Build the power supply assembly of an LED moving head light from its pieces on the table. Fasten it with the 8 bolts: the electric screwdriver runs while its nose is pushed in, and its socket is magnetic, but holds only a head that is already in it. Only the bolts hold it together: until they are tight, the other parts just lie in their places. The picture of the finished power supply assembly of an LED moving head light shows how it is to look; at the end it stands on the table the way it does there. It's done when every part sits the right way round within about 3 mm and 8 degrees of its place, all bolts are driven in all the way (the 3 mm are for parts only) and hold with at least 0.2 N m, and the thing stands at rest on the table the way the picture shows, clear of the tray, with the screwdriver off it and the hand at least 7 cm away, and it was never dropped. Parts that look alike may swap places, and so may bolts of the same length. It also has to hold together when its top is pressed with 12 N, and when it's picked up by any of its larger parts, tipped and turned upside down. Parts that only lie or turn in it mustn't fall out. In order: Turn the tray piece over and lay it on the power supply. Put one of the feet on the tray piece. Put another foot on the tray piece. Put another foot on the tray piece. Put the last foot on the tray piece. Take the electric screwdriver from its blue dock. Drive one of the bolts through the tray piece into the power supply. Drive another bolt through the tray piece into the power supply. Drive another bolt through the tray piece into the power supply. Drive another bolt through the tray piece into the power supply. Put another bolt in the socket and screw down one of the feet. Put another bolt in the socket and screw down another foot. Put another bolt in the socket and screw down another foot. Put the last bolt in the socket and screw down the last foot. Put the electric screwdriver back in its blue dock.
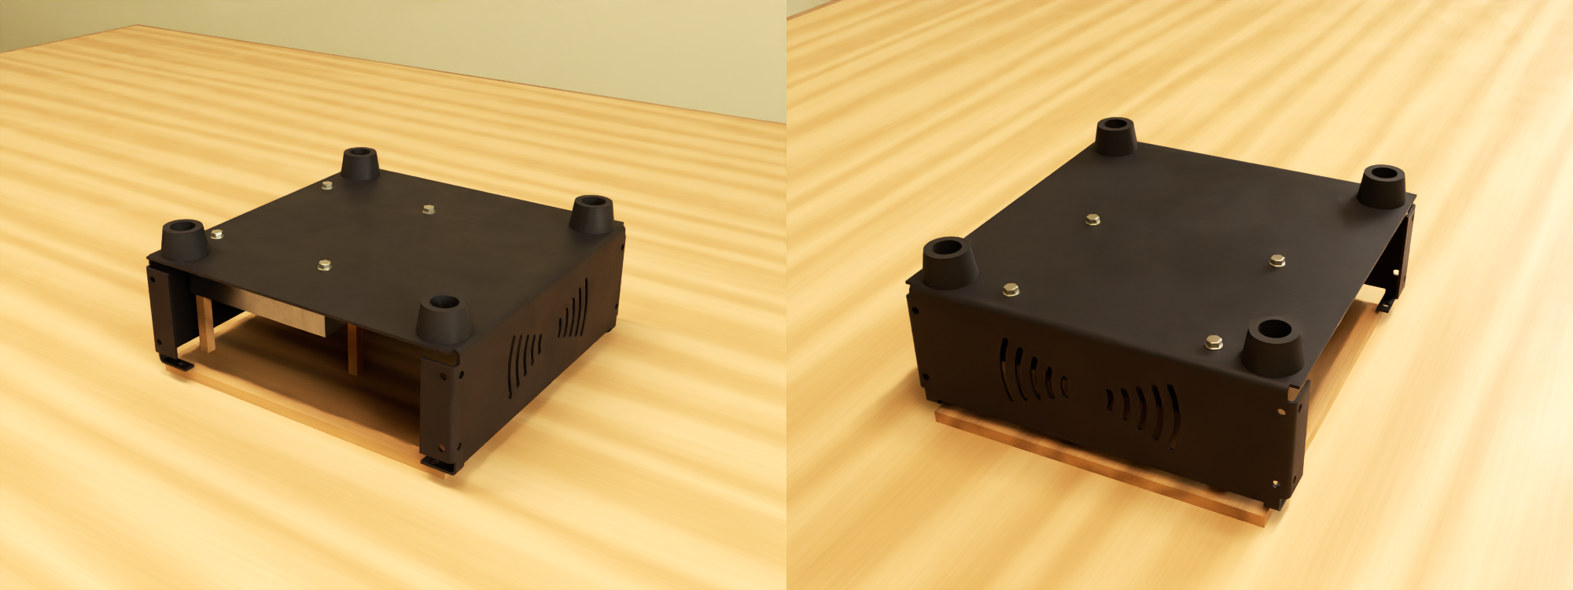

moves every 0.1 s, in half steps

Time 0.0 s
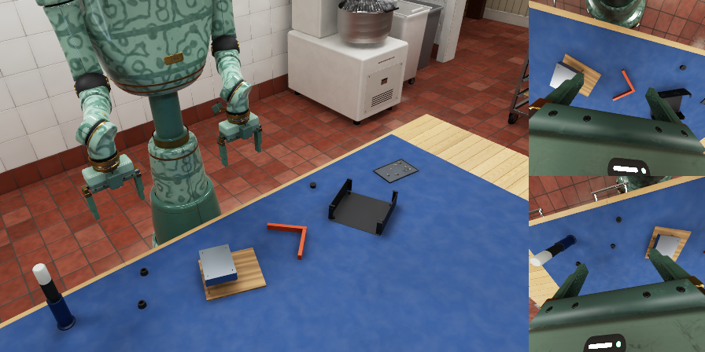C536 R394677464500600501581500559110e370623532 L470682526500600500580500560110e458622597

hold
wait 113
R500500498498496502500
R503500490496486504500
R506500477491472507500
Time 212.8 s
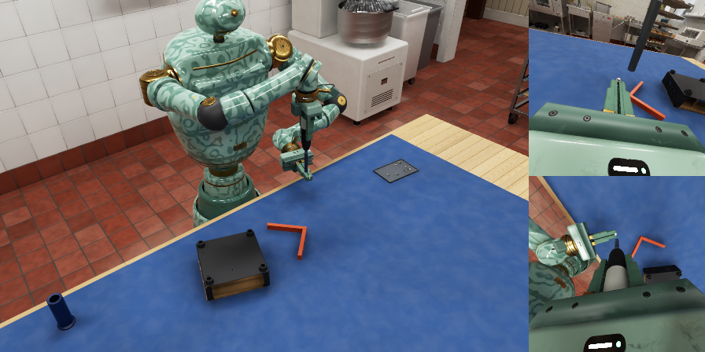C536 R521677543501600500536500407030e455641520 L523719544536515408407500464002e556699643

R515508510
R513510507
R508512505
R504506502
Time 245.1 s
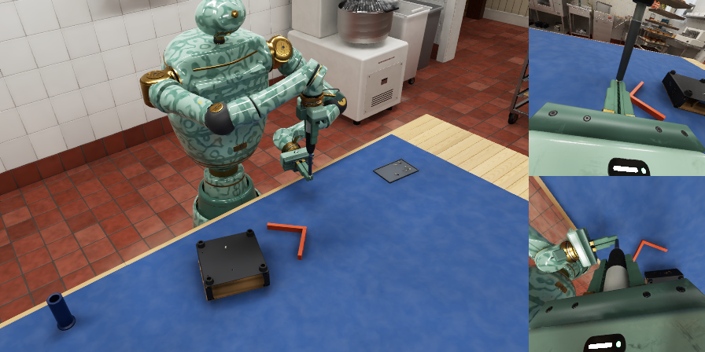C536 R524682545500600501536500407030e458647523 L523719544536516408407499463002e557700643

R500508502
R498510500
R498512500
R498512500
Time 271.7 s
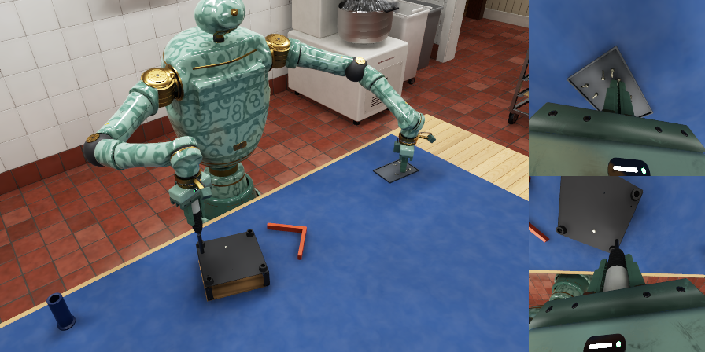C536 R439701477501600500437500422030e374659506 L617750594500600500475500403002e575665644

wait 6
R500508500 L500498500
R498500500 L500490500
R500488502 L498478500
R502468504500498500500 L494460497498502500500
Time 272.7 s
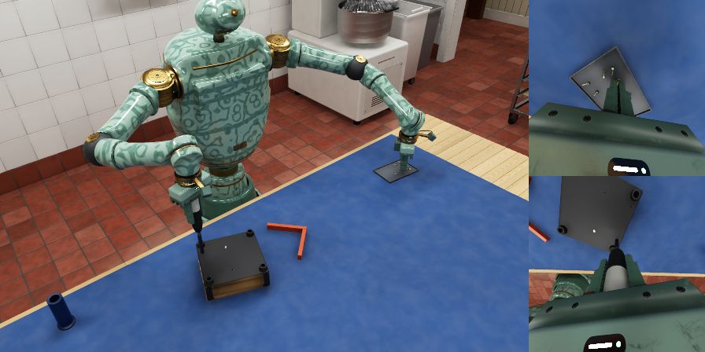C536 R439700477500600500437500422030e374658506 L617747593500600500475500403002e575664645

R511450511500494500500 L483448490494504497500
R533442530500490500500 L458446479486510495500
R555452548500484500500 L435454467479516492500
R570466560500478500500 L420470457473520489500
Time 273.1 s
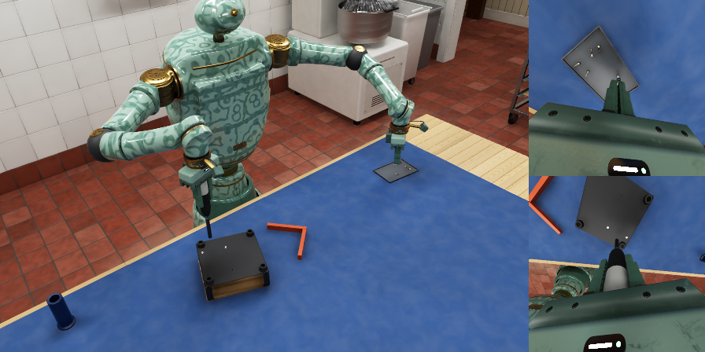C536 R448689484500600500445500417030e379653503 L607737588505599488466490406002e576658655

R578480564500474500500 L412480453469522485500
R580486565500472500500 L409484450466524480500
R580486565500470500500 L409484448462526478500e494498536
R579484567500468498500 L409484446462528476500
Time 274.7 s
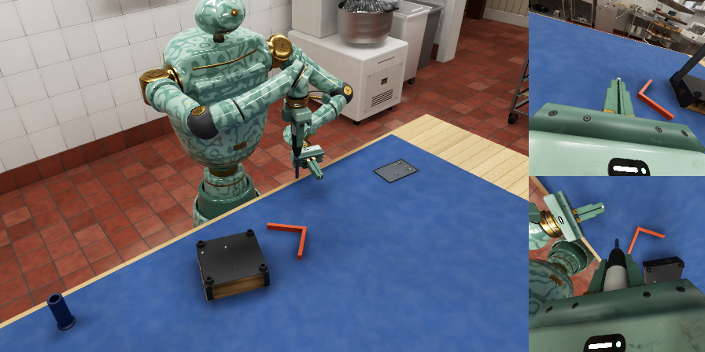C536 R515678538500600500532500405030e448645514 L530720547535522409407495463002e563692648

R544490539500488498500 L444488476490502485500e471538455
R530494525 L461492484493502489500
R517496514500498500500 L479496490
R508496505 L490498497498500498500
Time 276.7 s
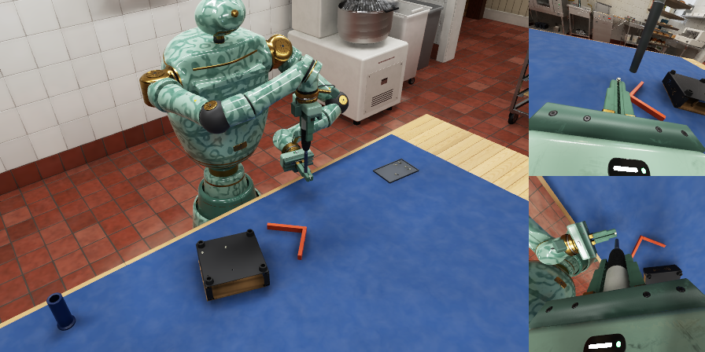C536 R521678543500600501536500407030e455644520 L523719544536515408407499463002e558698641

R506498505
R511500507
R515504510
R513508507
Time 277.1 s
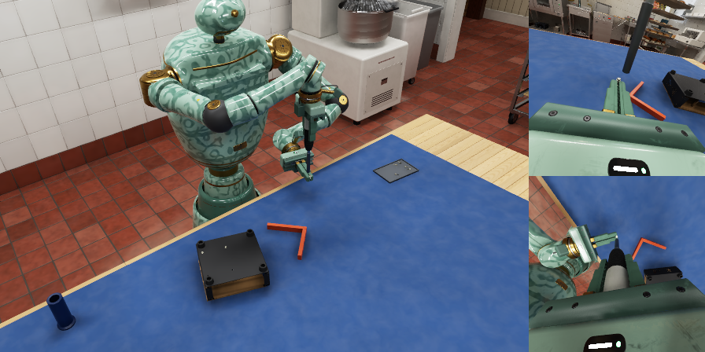C536 R523679544500600501536501407030e457644522 L523719544536515408407499463002e558698641

R510510505
R504508502
R502502502 L498498500
hold
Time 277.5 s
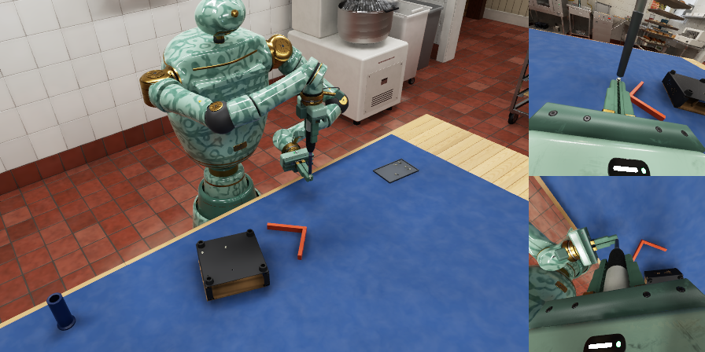C536 R524680545500600501536500407030e458646523 L523719544536515408407499464002e558698641

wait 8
R498498500
R498500500
R498502500
R498504502
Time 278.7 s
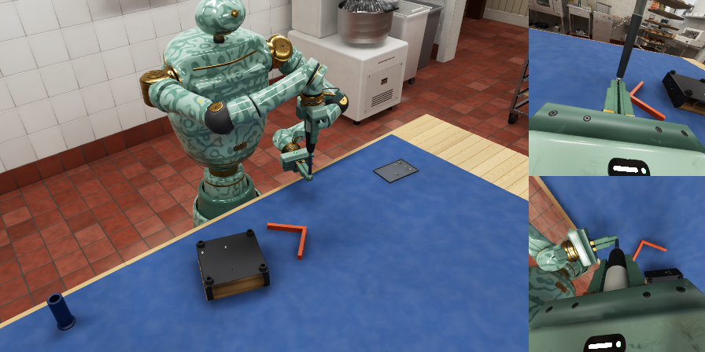C536 R524681545500600500536500407030e458646523 L523719544536515408407499463002e558698641

R498506502
R498508502
R500510502
R500512502
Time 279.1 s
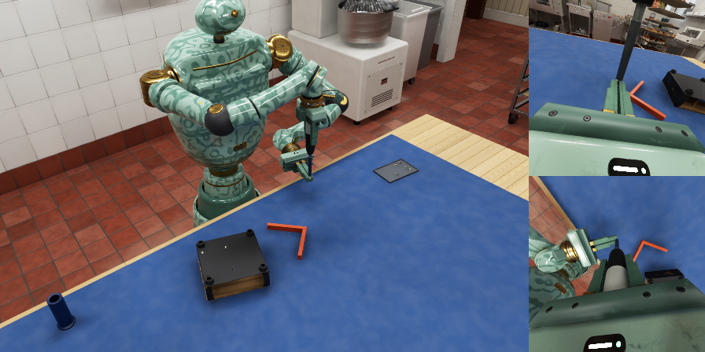C536 R524683545500600500536500407030e458648523 L523720544536516408407499463002e558698641

R498512502
R498510500
R498506500
R498500502
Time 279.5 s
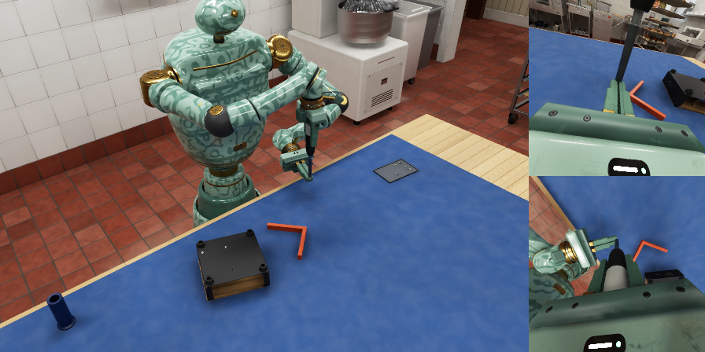C536 R524684545500600500536500407030e458649523 L523720544536516408407499464001e558698641

R500494502
hold
hold
R498500502
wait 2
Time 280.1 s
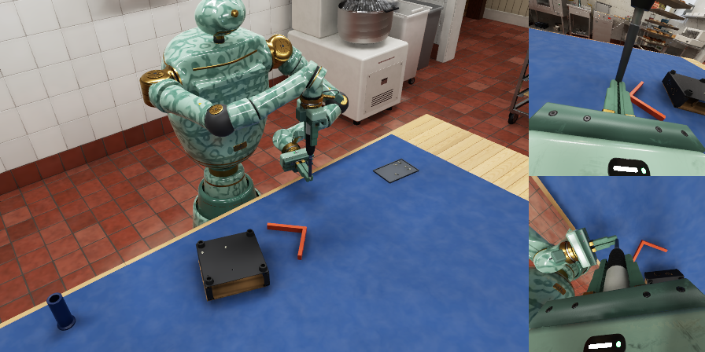C536 R524683545500600500536500407030e458648523 L523719544536515408407499464002e558698641

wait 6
L500498502500500500514
L500498502500500500513
R500496502
hold
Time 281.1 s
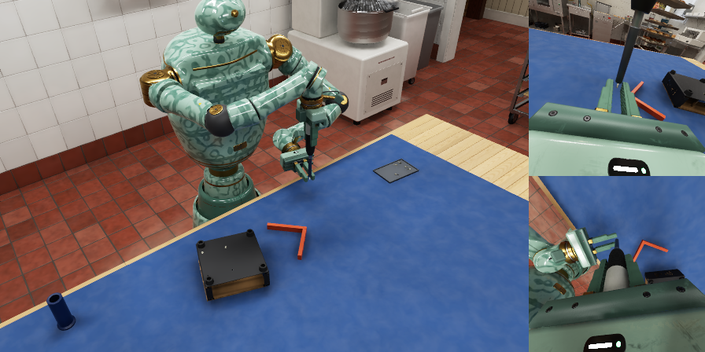C536 R524683545500600501536501407030e458648523 L523719544536515408407499464015e558698641

hold
L498500500
R498494500
R498486500
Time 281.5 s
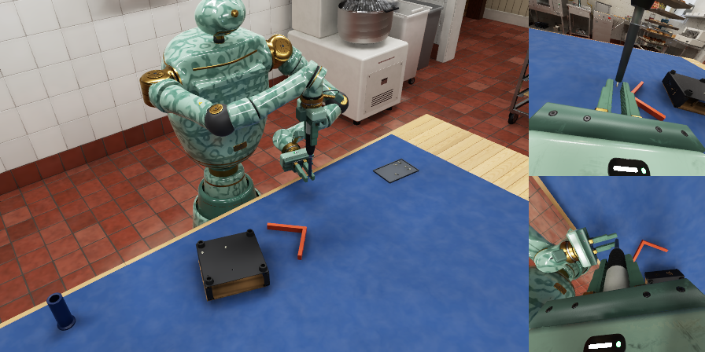C536 R524683545500600501536500407030e458648523 L523719544536515408407499463015e558698641

R498478502
R500474502
R500476502
R498486500
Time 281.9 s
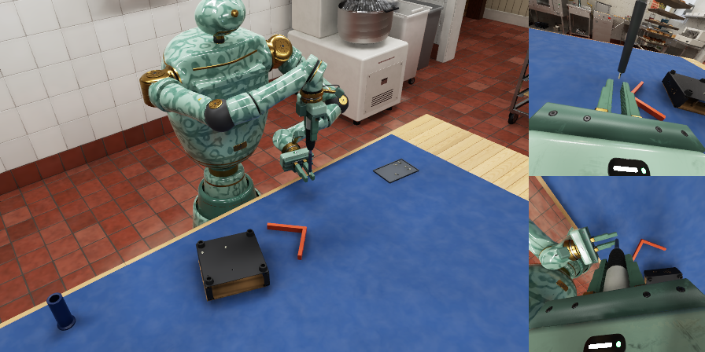C536 R524678545500600501536500407030e458644523 L523719544536515408407499464015e558698641

R498494500
hold
hold
hold
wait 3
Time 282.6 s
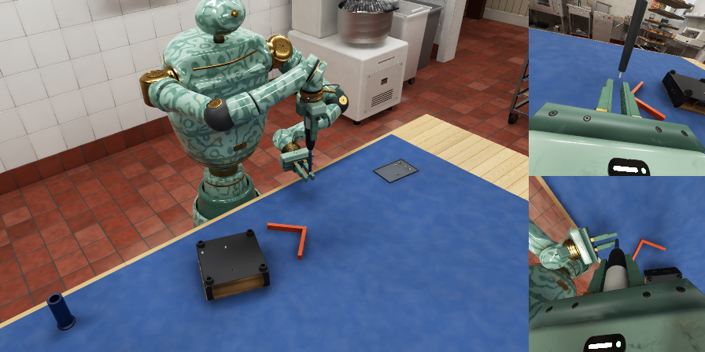C536 R524678545500600501536500407030e458644523 L523719544536515408407499464015e558698641

hold
hold
hold
hold
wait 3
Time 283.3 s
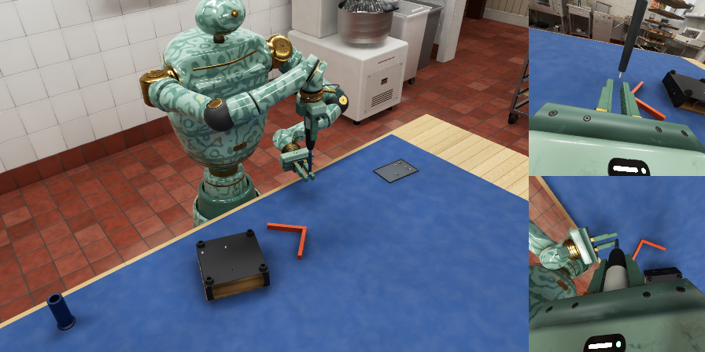C536 R524678545500600501536500407030e458644523 L523719544536515408407499464015e558698641

hold
hold
hold
hold
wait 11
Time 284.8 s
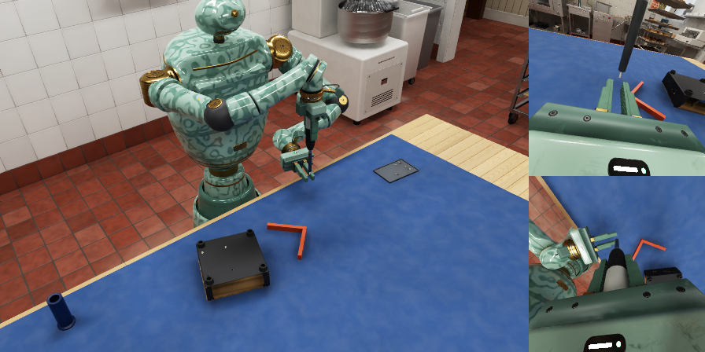C536 R524678545500600501536500407030e458644523 L523719544536515408407499464015e558698641

R496496498 L498498504
R491498493 L495498512
R482498482498504500500 L502498522499498506500
R471498469500510500500 L518500536500496520500
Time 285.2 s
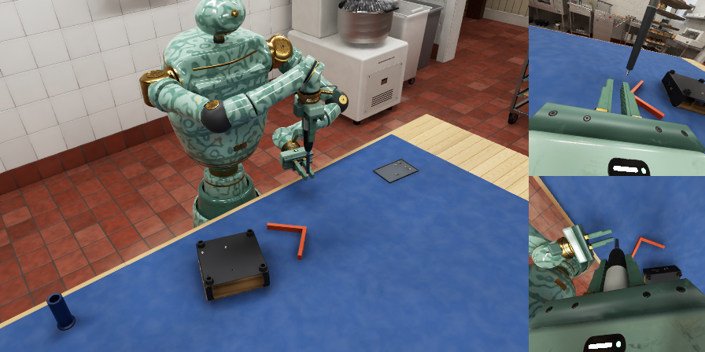C536 R522678543500600500535500406030e456644521 L523719546536516408407498463015e558698643

R460498456500514500500 L542504543498492540500
R448502442500520500500 L568510541497486566500
R439504431500524500500 L581516537497478584494e533446570
R433502427500530500500 L581516533496470592500
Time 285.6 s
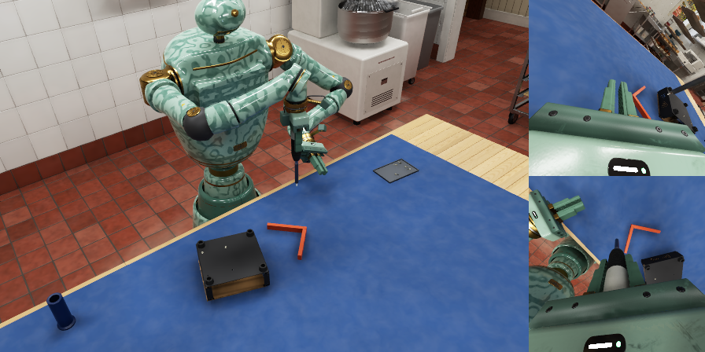C536 R510679529501600500519500402030e445644512 L538721556535533412427451453007e564690657

R432502424500534502500 L573514530496464594500
R430502424500536502500e425504464 L570514527498460592500
R432502424500538500500 L566514527501454591500
R432502424500540500500 L564514527501448587500
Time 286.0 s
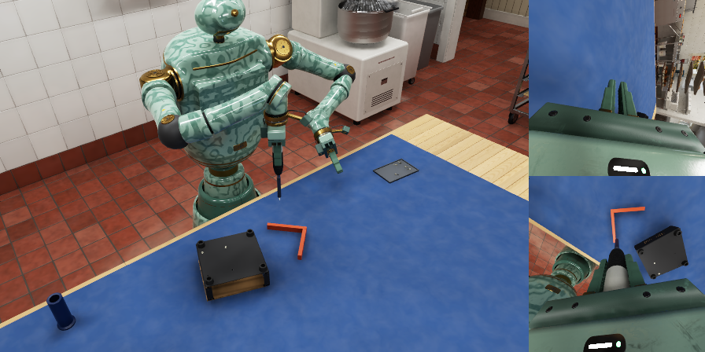C536 R498680515501600500496500400030e428645504 L551724561531552421481421441007e567681667

R430502424500542502500 L562514527501444585500e514462520
R431502426500542502500 L560514526504440581500
R434504425500542500500 L558512526506434577500
R434504423500542500500 L557512528506430573500
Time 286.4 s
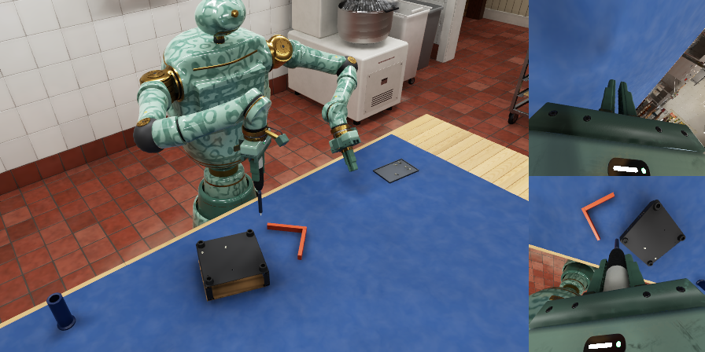C536 R482681496501600500461500408030e413645500 L566728567526573437561437452007e570674670

R432504424500542500500 L557512528509428569500
R433502427500540500500 L557512528509424565500
R434502425500540500500 L559512528512420562500
R434502425500538502500 L559510528514416556500
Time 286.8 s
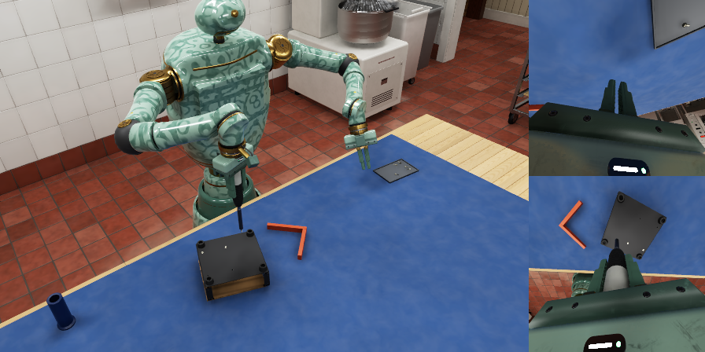C536 R467683480501600500436501423030e401645499 L579731573518588455598479497007e571671669

R439502433498532502500 L554508526515422548500
R451500449498524500500 L542508523513438533500
R462498460500518500500 L536506518510450523500
R466498462500516500500 L534504518510456519500
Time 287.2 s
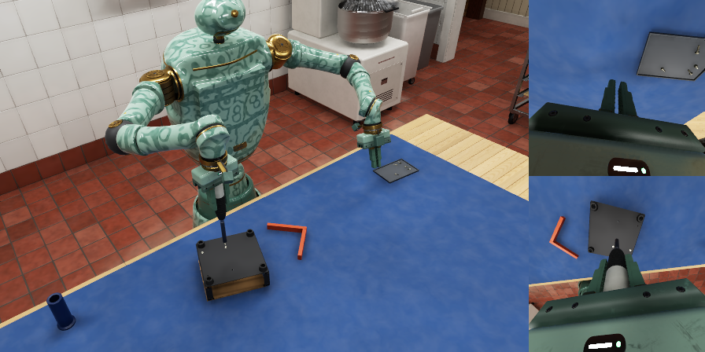C536 R457683469500600500423500436030e394645500 L588732577513595470591501540007e572671665

R466500464500514500500 L533504515510456519500
R467502466500512500500 L535504516510454517500
R467504466498512500500 L536504518512454515500
R469504467498512500500 L536506520512454515500e505492476
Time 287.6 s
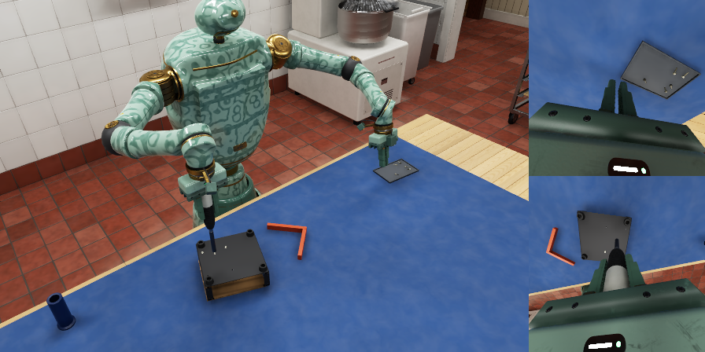C536 R450684461500600499418500443030e392646500 L596733581508598482572507569007e573671661

R473504471500510500500 L536506518511454513500
R478508478500506500500 L538506518511454511500
R484512484500504502500 L540508518513456509500
R486514484500504502500 L542508519513458509500
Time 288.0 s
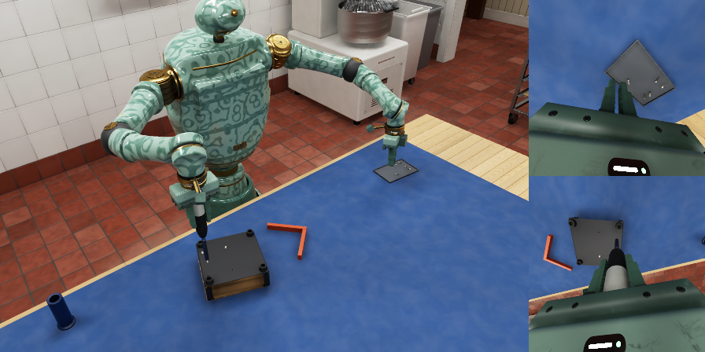C536 R446687456500600500415500447030e391647500 L604735585503600493545505589007e574670655

R489514489 L542512519511460507500
R492514495 L542524521512462505500
R498512500 L536528518510472503500
L519526510504486500500
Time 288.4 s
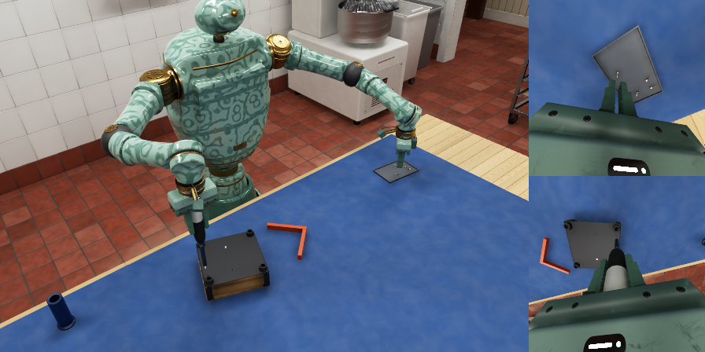C536 R445690454500600500415500448030e390649500 L612740588500600501522500597007e573671648

L506516505
L500506502
hold
hold
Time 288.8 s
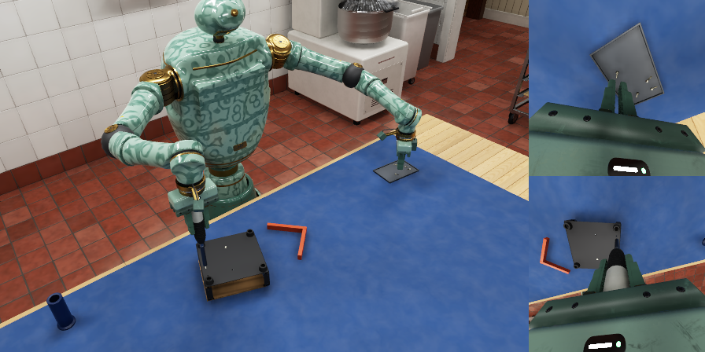C536 R445690455500600500415500448030e391649500 L612742588500600500522500598007e573672647

hold
hold
hold
hold
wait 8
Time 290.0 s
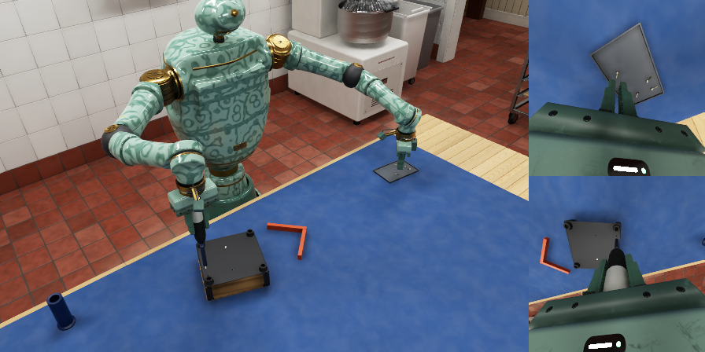C536 R445690455500600500415500448030e391649500 L612742588500600500522500598007e573672647

hold
hold
hold
hold
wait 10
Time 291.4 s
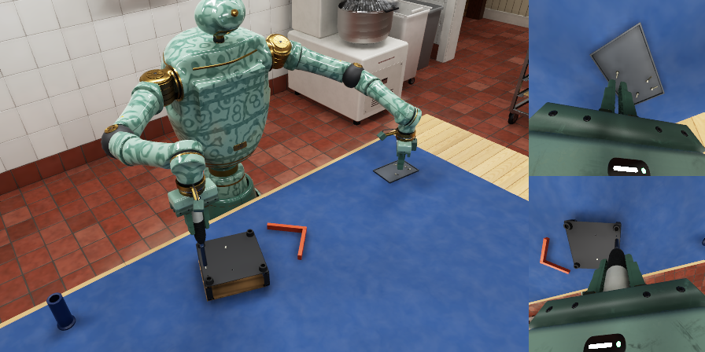C536 R445690455500600500415500448030e391649500 L612742588500600500522500598007e573672647

hold
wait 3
R498500500
R500504500
R500512500
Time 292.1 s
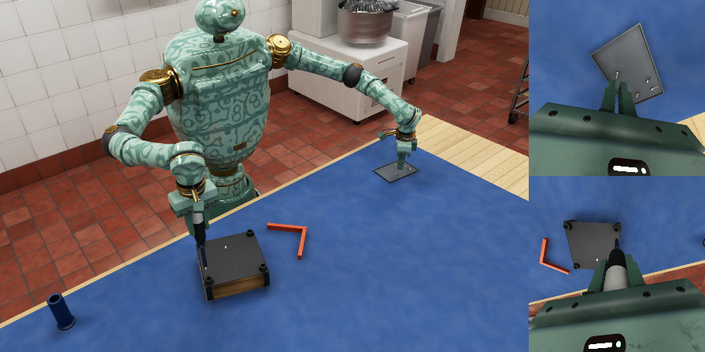C536 R445691454500600500415500448030e391649500 L612742588501600500522500598007e573672647

R502518498
R500522498
R500522500
R500516500
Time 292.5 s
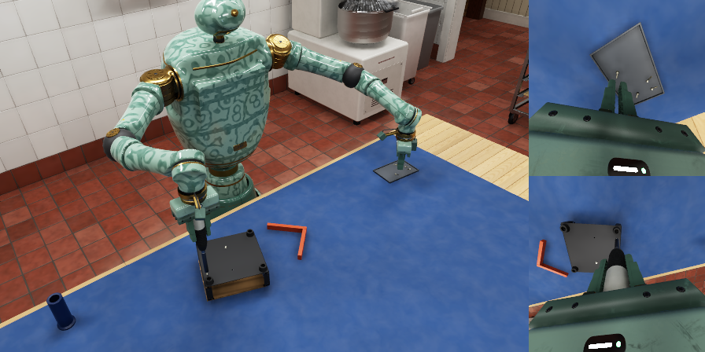C536 R445696454500600500415500448030e391652500 L612742588500600500522500598007e573672647

R500510502
R500504502 L500500502
R500504502
hold
hold
